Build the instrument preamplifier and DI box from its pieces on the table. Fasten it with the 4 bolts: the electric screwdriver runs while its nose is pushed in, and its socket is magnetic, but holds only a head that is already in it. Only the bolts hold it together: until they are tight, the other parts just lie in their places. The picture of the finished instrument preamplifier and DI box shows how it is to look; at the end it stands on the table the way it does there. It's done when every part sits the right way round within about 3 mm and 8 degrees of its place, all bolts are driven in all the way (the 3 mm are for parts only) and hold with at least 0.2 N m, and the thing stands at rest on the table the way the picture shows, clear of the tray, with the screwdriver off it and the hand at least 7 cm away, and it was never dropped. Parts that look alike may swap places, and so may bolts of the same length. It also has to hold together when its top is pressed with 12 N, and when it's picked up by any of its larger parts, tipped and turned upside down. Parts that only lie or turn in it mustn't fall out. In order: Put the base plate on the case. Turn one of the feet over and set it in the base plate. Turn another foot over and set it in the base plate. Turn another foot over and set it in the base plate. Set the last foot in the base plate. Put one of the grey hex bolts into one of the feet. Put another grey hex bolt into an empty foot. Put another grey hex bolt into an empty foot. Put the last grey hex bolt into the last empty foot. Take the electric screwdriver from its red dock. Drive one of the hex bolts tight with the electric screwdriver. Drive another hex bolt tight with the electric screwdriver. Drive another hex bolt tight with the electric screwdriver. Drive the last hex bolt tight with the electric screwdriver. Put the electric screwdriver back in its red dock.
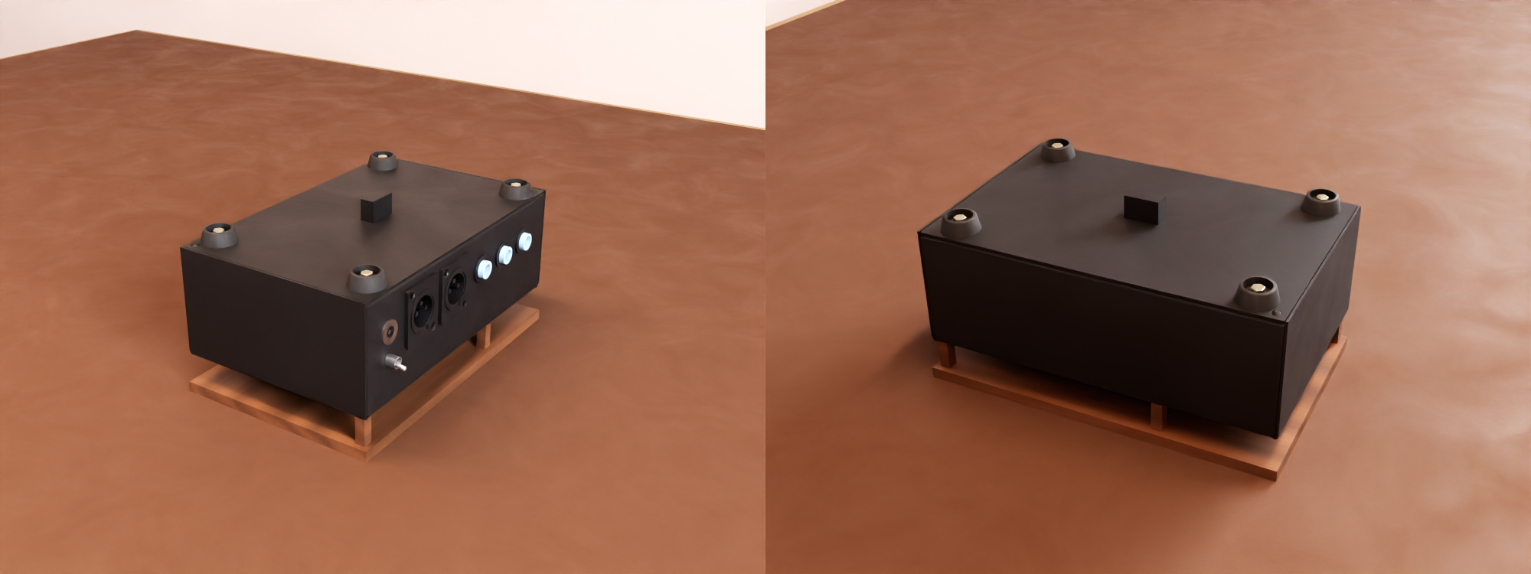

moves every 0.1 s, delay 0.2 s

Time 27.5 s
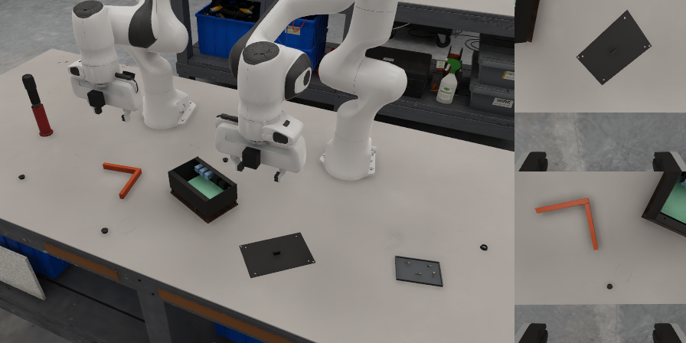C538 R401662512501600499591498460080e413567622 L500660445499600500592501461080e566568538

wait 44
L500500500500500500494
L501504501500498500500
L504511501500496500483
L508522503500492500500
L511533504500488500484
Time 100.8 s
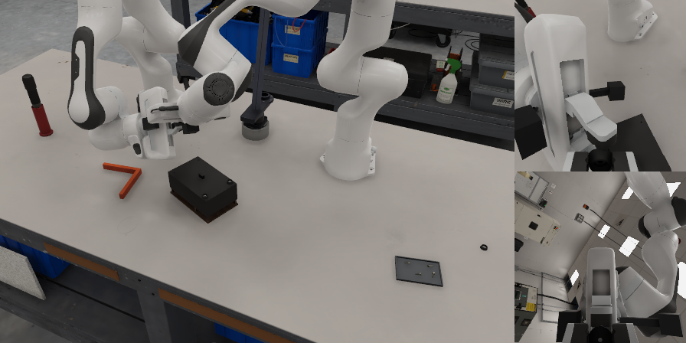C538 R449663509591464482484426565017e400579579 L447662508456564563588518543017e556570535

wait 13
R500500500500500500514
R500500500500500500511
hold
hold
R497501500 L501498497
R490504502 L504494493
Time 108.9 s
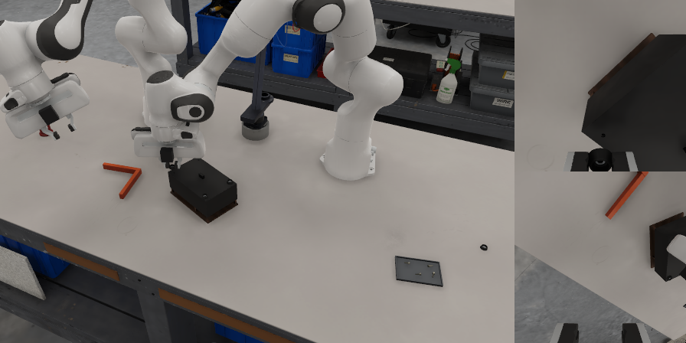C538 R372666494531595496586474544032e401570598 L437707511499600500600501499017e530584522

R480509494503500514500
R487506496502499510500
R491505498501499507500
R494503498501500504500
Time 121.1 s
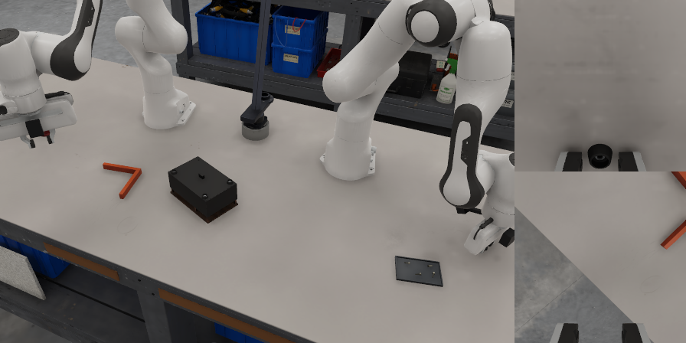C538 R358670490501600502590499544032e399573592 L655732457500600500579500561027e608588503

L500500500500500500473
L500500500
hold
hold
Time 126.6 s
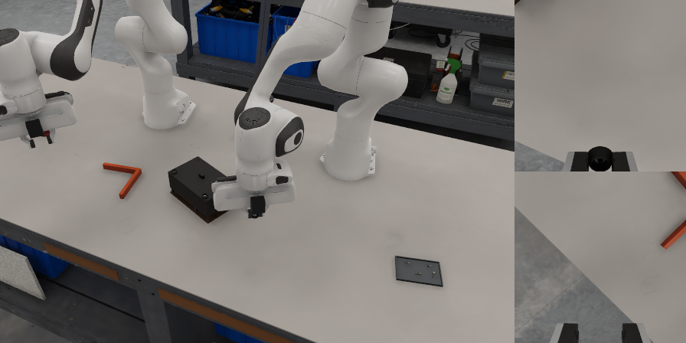C538 R358670490501600502590499544032e399573592 L496701456500600500598500519017e556573521

L465500542501504500500
L467501544500504501500
L469501546500505501500
L472501547500505500500
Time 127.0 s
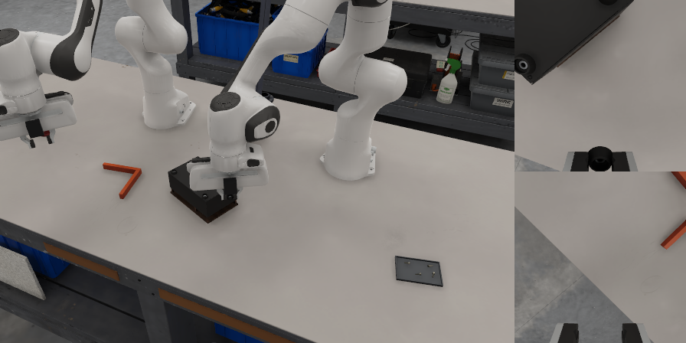C538 R358670490501600502590499544032e399573592 L480701473500600501599500513017e552573525

L474501548500505500500
L476502549501504500500
L478503550501504500500e493502503
L480503550500505500500
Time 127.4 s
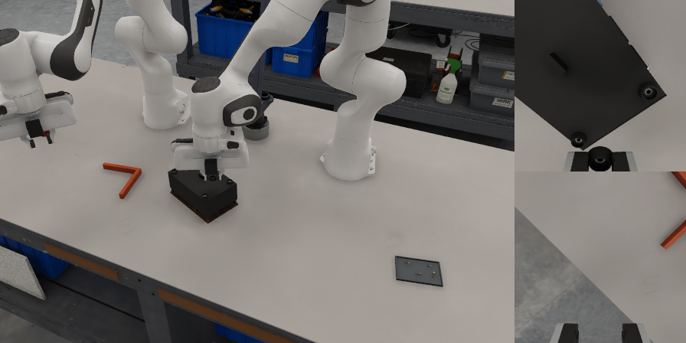C538 R358670490501600502590499544032e399573592 L467701493499600500600501506017e549573529

L482503549500505501500
L483504547501504501500
L487506538501503500500
L491508527500503500500
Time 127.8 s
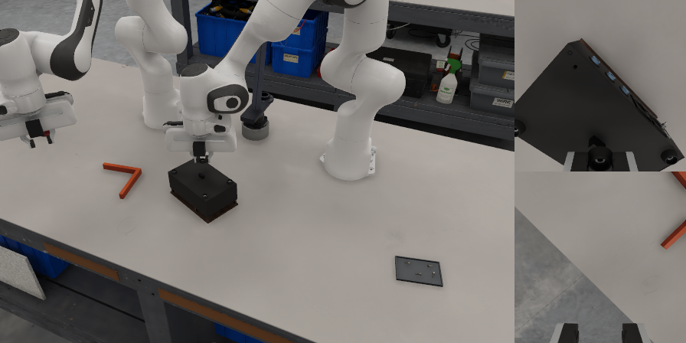C538 R358670490501600502590499544032e399573592 L458702515499600500600501500017e545574531

L495509515
L498509506
L499507500
L500506500
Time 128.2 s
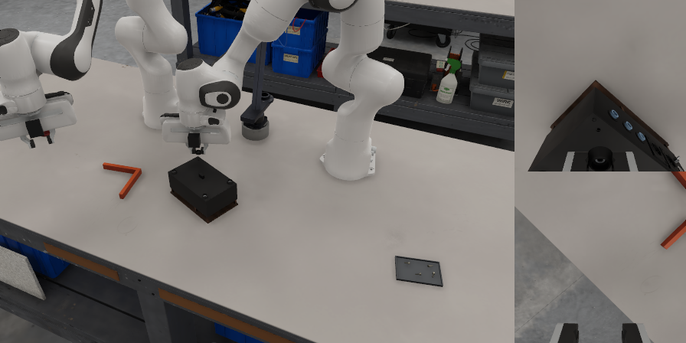C538 R358670490501600502590499544032e399573592 L454705527499600500600501496017e541576531

L500503500
hold
hold
hold
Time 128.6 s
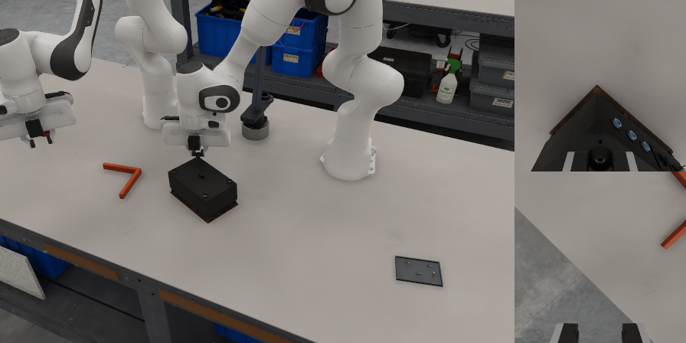C538 R358670490501600502590499544032e399572592 L454708527499600501600501496017e539577529

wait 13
L500501500
L500504499
L500507499
L500507499
L500506499
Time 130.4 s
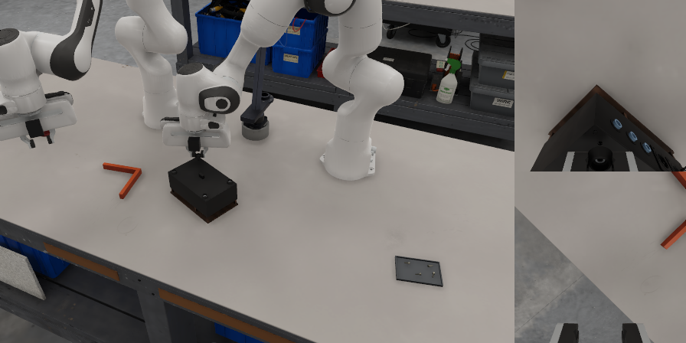C538 R358670490501600502590499544032e399573592 L454709527499600501600501496017e539577529

L500505499
L500504500
hold
hold
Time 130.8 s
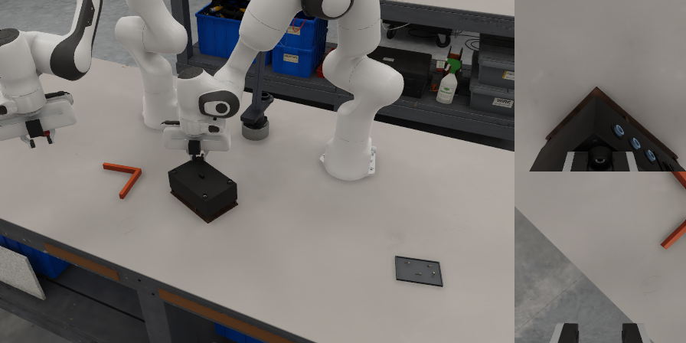C538 R358670490501600502590499544032e399573592 L454711527499600501600501496017e537579527

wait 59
L500500500500500500514
L500500500500500500510
hold
hold
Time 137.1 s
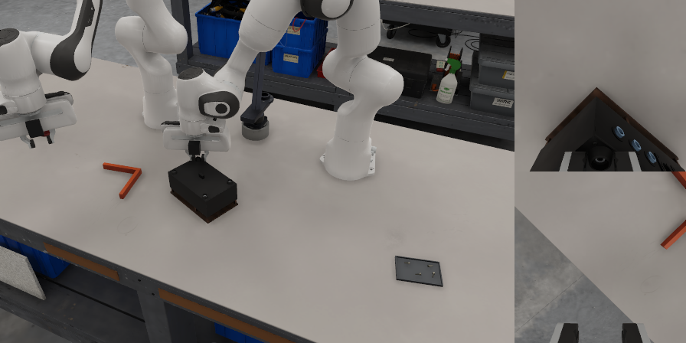C538 R358670490501600502590499544032e399573592 L454712527499600501600501496028e536579527

L500498500
L501492499
L503485495500502500500
L508482481500506499500
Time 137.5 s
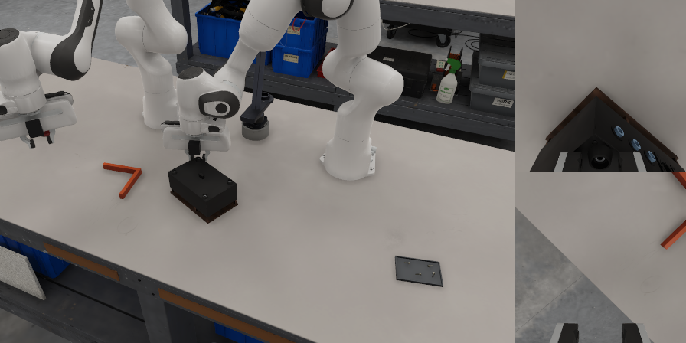C538 R358670490501600502590499544032e399573592 L454711527499600501600501496027e537579527

L514483466500511497503
L519488455499514496500
L521491452499516496500
L523493451499516495495
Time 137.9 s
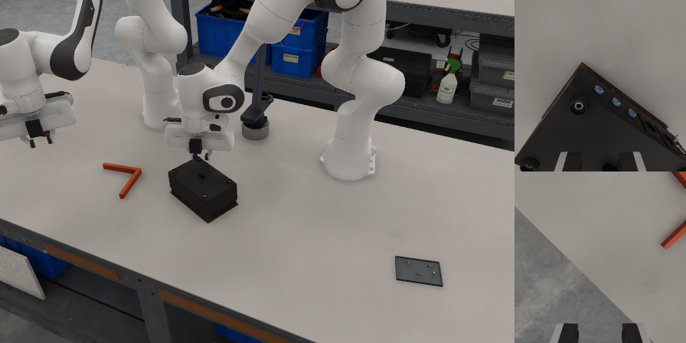C538 R358670490501600502590499544032e399573592 L458704517501600500599499484028e543575529

L524493451499516495494
L527494451499516495500
L529494452500516495500
L531495455500516495500
